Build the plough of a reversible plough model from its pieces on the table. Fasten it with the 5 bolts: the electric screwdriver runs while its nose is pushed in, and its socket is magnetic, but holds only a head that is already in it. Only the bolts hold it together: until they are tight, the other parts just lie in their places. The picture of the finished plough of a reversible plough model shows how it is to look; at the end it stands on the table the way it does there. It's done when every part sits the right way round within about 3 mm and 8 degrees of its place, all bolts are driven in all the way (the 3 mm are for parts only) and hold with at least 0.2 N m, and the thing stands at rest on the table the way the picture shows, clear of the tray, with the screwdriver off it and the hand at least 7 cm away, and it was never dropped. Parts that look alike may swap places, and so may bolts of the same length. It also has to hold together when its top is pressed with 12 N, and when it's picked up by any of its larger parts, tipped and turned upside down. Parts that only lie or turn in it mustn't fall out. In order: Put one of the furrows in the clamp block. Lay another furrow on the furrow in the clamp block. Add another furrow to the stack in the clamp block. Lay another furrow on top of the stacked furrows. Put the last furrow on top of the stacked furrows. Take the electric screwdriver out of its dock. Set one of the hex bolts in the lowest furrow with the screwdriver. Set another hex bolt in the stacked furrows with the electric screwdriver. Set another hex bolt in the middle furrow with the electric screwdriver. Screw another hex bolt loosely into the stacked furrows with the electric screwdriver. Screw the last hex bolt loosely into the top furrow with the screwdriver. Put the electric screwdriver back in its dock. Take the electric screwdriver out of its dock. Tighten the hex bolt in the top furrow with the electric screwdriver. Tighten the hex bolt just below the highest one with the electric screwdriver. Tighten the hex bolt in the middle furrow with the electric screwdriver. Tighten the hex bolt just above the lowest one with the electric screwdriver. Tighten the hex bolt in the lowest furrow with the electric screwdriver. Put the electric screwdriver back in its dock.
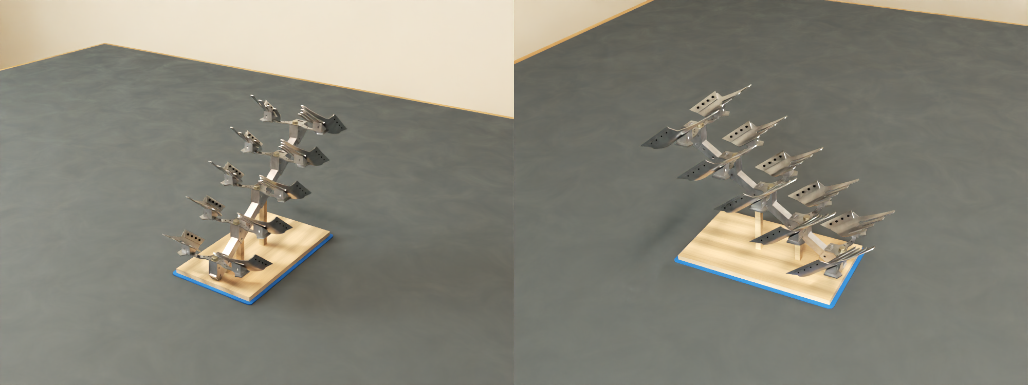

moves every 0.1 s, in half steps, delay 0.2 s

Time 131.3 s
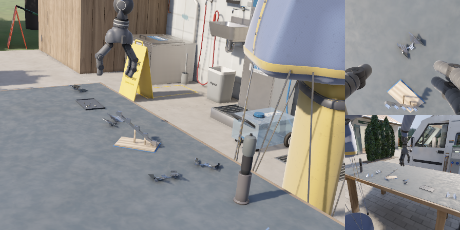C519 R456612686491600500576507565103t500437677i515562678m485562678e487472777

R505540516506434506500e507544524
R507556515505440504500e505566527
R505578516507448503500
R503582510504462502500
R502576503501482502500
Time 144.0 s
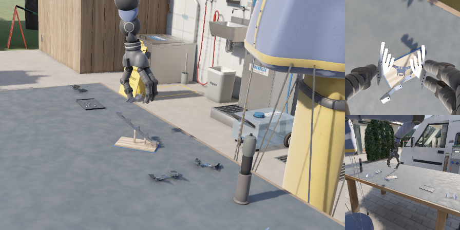C519 R485623651522598497567483428077t500447677i515545678m485547678e473500754

R533496459515564486500e486490462
R532496457518562487500
R530498456518562487500
R535522460518560487500e495546473
R528536462519554489500
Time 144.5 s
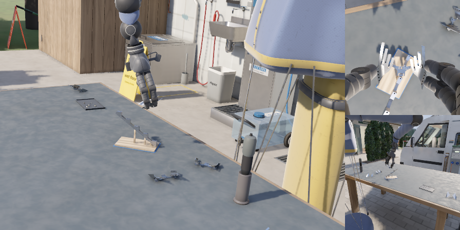C519 R494623640531595496512492401077t500447676i515545678m485547678e470503744

R521552473514538492500
R511562487507520496500
R506552494
R503536498
R502518499498500501500
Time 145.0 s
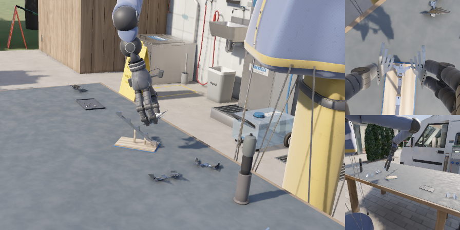C519 R498637634537593496482503402077t500447676i515545678m485547678e469516737

hold
hold
hold
hold
hold
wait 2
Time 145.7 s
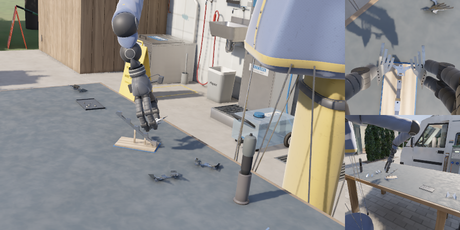C519 R498639634536593495482502402077t500447676i515545678m485547678e470518738

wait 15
R502502499
R502514499e500504496
R502526499
R501538502501500502500
R499542503
R500534500
R502524499
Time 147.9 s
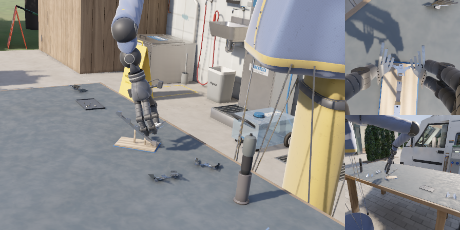C519 R498646634536593496482503402077t500447676i515545678m485547678e470523736

R502510499
hold
hold
R502498499501500502500
hold
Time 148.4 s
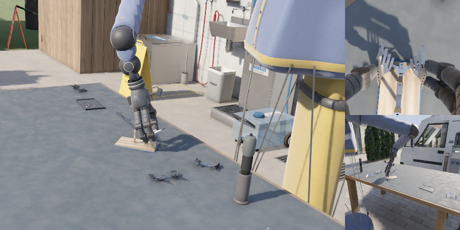C519 R498651635536593496482503402077t500447676i515545678m485547678e471525736

hold
hold
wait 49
R505498497499500503500
R507502496502500508500
R509508495503500510500
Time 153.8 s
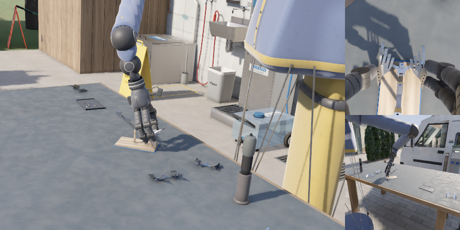C519 R498651635535594496482502402077t500447676i515545678m485547678e471525736

R509510495501500506500
R505510497500500504500
R503506498
R503502498
R503500498
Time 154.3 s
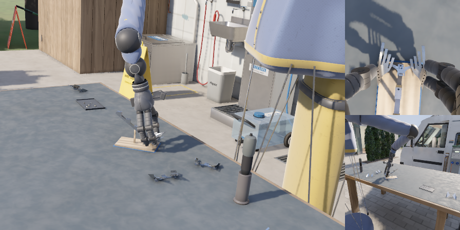C519 R499654634530595497482503402077t500447676i515545678m485547678e470526734

R502500499
R503500501
hold
R503500501
R504500502
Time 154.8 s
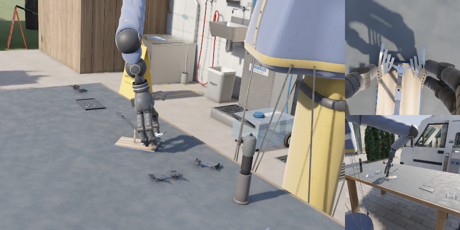C519 R499654634530595497482503402077t500447676i515545678m485548678e470526734

hold
R503500501t500521498
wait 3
R503500498
R503500498501500497500
R502500496500500496500
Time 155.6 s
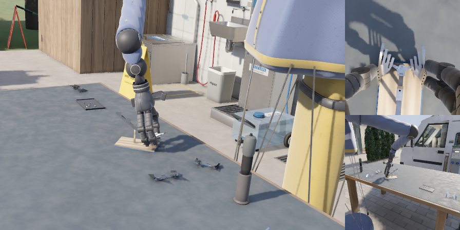C519 R499654634530595497482503402077t500447677i515545678m485547678e471526735

R503500498500498496500
R503500498500498496500
R503500498499500494500e498500501
R502502499499502494500
R502500499499500494500
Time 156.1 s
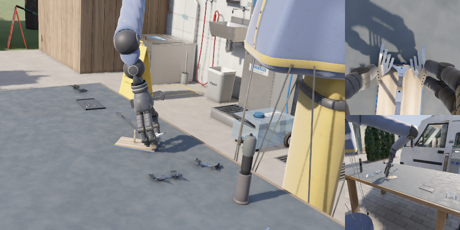C519 R500654634535594497482503402077t500447677i515544678m485547678e471527734

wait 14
Ri500484497
hold
hold
hold
hold
hold
hold
hold
Rt500512499i500491499m500490499
Rt500501500i500499500m500499500
Rt500499500i500501500m500501500
Rt500498500i500502500m500502500
Rt500497500i500503500m500503500
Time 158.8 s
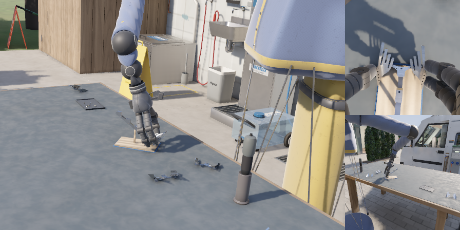C519 R500654634537593496483503402082t500444677i515547678m485550678e471527735

Rt500493500i500511500m500509500
R501498497t500489500i500516500m500513500
Rt500493500i500513500
Rt500498500
Rm500502500
hold
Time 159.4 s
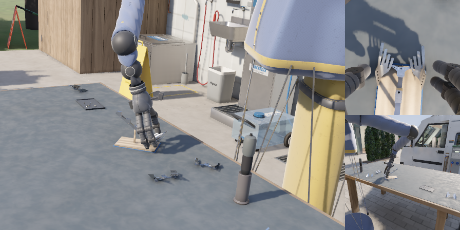C519 R500654634537593496483503402104t500436677i515562678m485563678e471527735

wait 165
R502494499
R499482498
R497466499
R497450499
R497438499
R499424498e495452510
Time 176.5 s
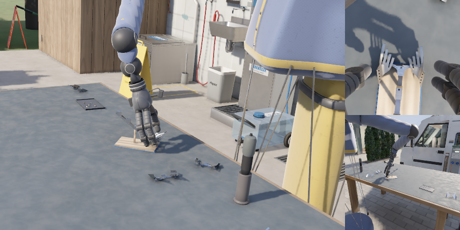C519 R499649634537593496483503402104t500436677i515562678m485563678e470523736

R497414502502502499500
R491408512503506498500
R484414531504512500500
R467442557508520502500e511442561
R454472579511528503500e516428565
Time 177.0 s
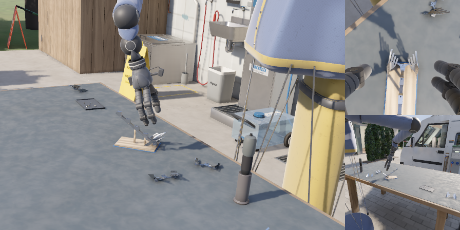C519 R496625638536593496478504403104t500436677i515562678m485563678e470509744

R448490588512532504500e522446571
R445494587510534505500
R449500587510534505500e532490576
R445496587510532505500
R449502587510532505500
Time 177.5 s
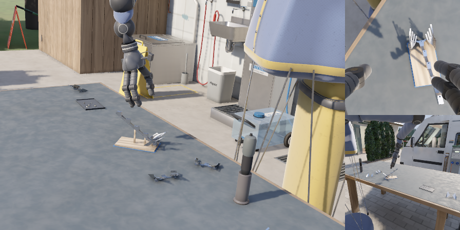C519 R482622661530595494449511414104t500436677i515562678m485563678e477498764

R452504587510534505500e535496565
R449496587510534505500
R448496588510532505500
R449500587509532506500
R448498585509534506500e538494554
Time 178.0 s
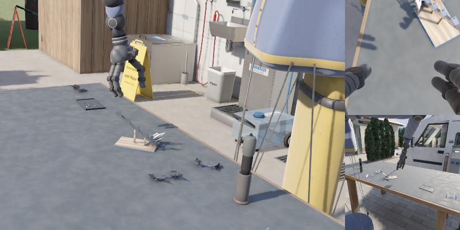C519 R469622684525597494427515434104t500436677i515562678m485563678e487495781

R449498587508534505500
R448496585506534506500
R448494588506534506500e535494542
R449498587508534505500
R448498585506534506500
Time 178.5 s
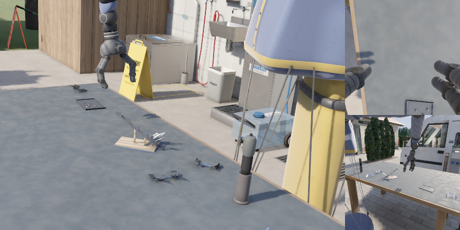C519 R453622711518598493408515465104t500436677i515562678m485563678e498494796

R451500586506534506500
R451494588506534506500e528498530
R449494587506534506500
R447494586503534505500
R448496585503534505500
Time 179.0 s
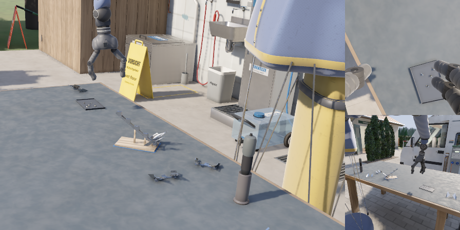C519 R440623733513599493401512494104t500436677i515562678m485563678e506494804

R448498588503534505500e515504514
R448496588503534505500
R447494586503534505500
R448494588503534505500e505506504
R449498587501534506500
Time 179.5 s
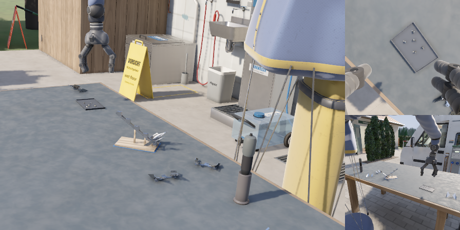C519 R425622758507599491404509527104t500436677i515562678m485563678e511495809

R449496587501534506500
R448496588501534506500
R449500587500534504500
R448502585500534504500
R449508582500534504500
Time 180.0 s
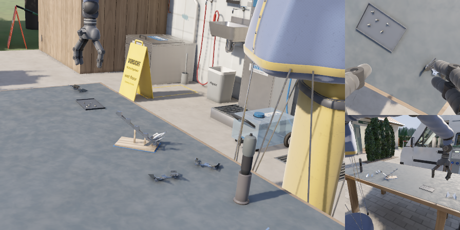C519 R410622783500600490418506557104t500436677i515562678m485563678e511498809

R457532572500530504500e469534468
R467552557500524504500
R480562533502514503500
R496564512502506503500
R500546500
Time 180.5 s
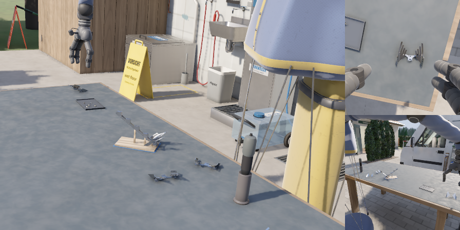C519 R397633803495599489437506577104t500436677i515562678m485563678e504507802

R504530500
R504514495
R504502495
hold
hold
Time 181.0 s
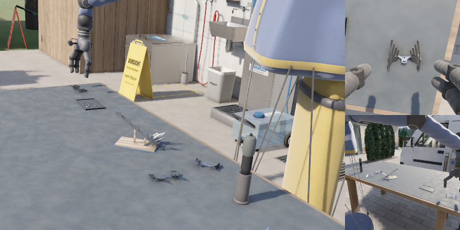C519 R397641804494599490437504578104t500436677i515562678m485563678e504512801

hold
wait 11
R501504497
R501516497500498500500
R500532496
R497544495501496502500
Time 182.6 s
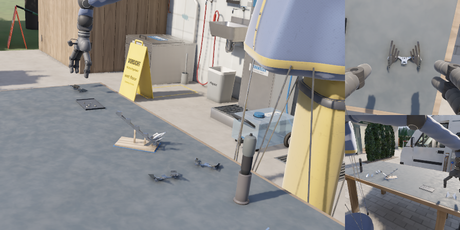C519 R397642804494599490437504577104t500436677i515562678m485563678e503513800

R495546496
R498538497
R502530496
R503524498501498502500
R503520498
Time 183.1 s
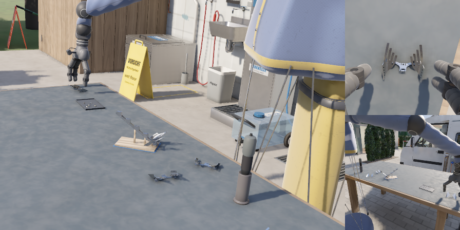C519 R395654803494599490435504576104t500436677i515562678m485563678e500521795

R502518496
R502510496
R503502498
hold
hold
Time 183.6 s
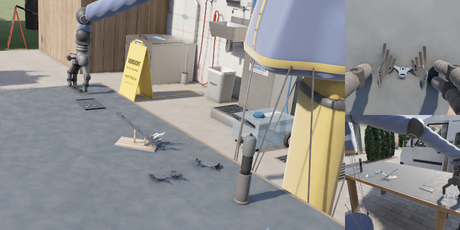C519 R395660803494599490434503575104t500436677i515562678m485562678e499524793

Rt500507500i500494500m500494500
Rt500513500i500488500m500488500
Ri500488500m500488500
Rt500507500i500488500m500488500
Rt500504500i500495500m500495500
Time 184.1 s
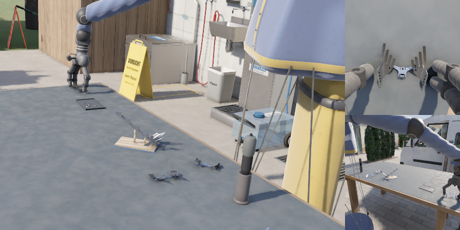C519 R395660803493599490434503575084t500446677i515553678m485553678e499524793

Rt500491500i500495500m500501500
Rt500502500i500494500m500494500
Rt500511499i500488499m500488499
Rt500521498i500484498m500482498
Rt500520498m500484498
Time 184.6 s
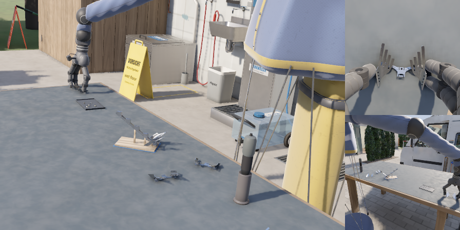C519 R395660803493599490434503575079t500445677i515545678m485548678e499524793

Rt500522497i500483497m500482497
hold
hold
hold
hold
Rm500482498
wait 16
R503492498
R503480498
R503464498e491486494
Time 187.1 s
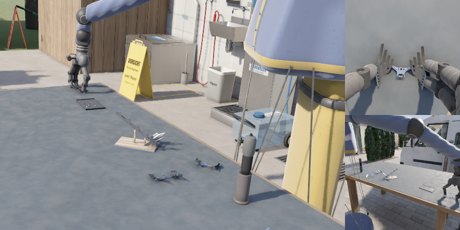C519 R395660803493599490434503575077t500446676i515544678m485547678e499524793

R503448498
R503436498
R506420499
R504402495
R509394488499496498500e503448512
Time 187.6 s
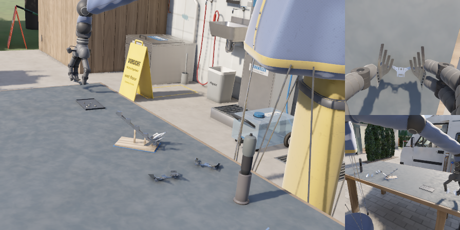C519 R395643803493599490434503575077t500446676i515544678m485547678e503514799

R515398475501490497500
R530420449502482496500
R545450424501472495500
R551474411501466495500e504480507
R554490404501464495500
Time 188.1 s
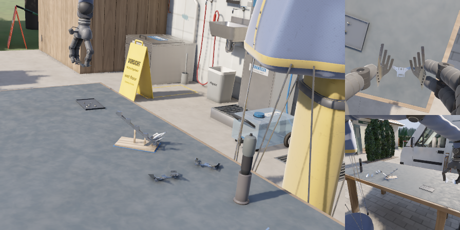C519 R403622791496600491423503563077t500446676i515544678m485547678e509501807

R556498403500464493500
R556496403499464494500e491492494
R557498405499462494500t500521497
R557496405499462494500
R556494403497464495500
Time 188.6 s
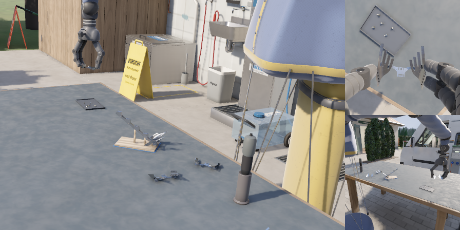C519 R416622767502600492407505537077t500446676i515544678m485547678e511497809

R558500402497464495500e480496482
R554498404497464495500t500520498
R553498402497464495500
R556500403497464495500
R554494404497464495500e471498471
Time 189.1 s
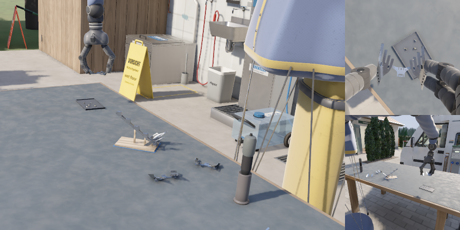C519 R431622741509599492400509503076t500446676i515544678m485547678e506496805

R557494405496464493500
R555494406496464493500
R555496406494464494500e467502464
R556498408494464494500
R555496406494464494500
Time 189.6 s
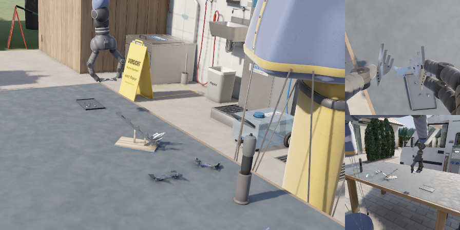C519 R447622713516598493407513465076t500446676i515544678m485547678e498495796

R553496405492466495500e463506454
R553496405492466495500
R557498405492464495500
R559500404492464495500e460510442
R553496402492466495500
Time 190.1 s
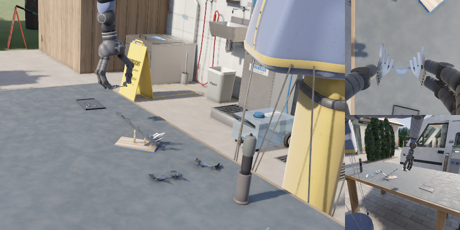C519 R462622687522597494425513435076t500446676i515544678m485547678e488497783

R554498404491466494500
R557498405490466495500e466512436
R554494407490466495500
R554496407490466495500
R558502407490466495500m500483498e468516428
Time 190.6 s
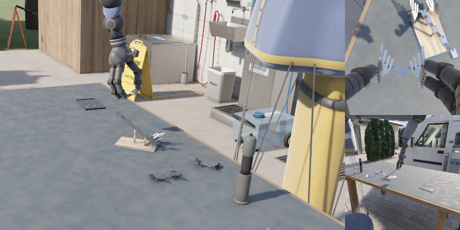C519 R474621663528596495448511415076t500446676i515544678m485547678e477498764

R554500404490466495500
R555508409490468495500
R550520416490470495500e478526429
R533548447491482496500
R513568478496494498500
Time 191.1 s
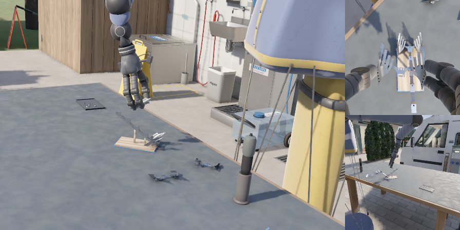C519 R490626637535594496480503402076t500446676i515544678m485547678e469503742

R502570496e502544487
R503564501498500501500
R500546500
R503532501
R500514500
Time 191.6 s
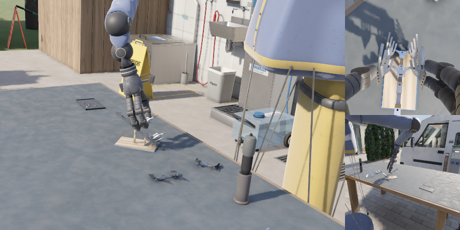C519 R490642636536593495481502402076t500446676i515544678m485547678e469515737

hold
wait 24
Rm500483497
hold
hold
hold
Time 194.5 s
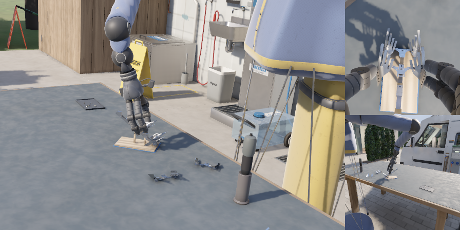C519 R490644636535593495481502402076t500446676i515543678m485547678e469516737

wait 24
R503500498501500502500
R503502498502500503500
R505502497503500505500
R507504496502500508500
R507506496502500508500
R508510498501500506500
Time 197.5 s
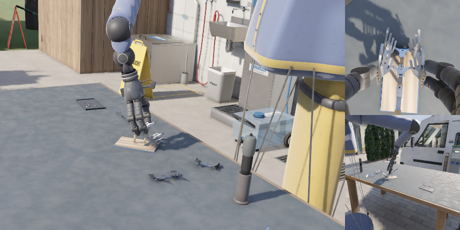C519 R491646636531595497481503402076t500446676i515543678m485547678e469516736

R506510499
R503506498
R501502497
hold
R502500499
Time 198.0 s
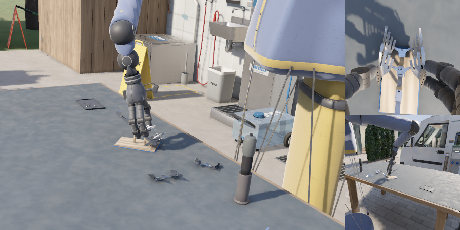C519 R491648636529596497481503402076t500446676i515543678m485547678e469518735

hold
hold
R503500501
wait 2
R503500501
hold
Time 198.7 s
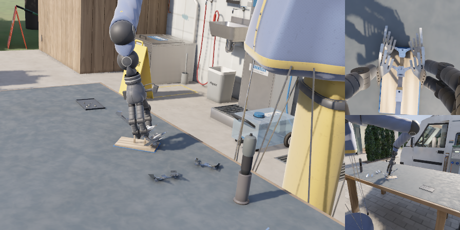C519 R491648636529596497481503402076t500446676i515543678m485547678e469518735

hold
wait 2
R503498498502500499500
R503498498501500497500
R503500498500500496500
R503500498500500496500
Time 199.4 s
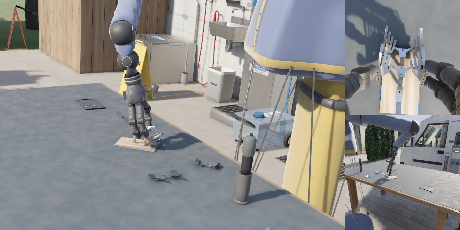C519 R491648636530595497481503402076t500446676i515543678m485547678e469518735

R503500498499500494500
R502500496499500494500
R501500497499500494500
hold
R503500498501500497500
